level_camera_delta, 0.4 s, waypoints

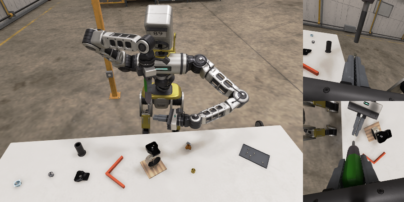R -30 501 678, 0 100 -1, 31 -1 -95, 30. L 2 699 671, -97 9 24, 24 -1 97, 2. Base. Camera 944, -2 65 76, 100 3 0

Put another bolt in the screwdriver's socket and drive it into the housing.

R500499500500500500471 L482498504499499501498
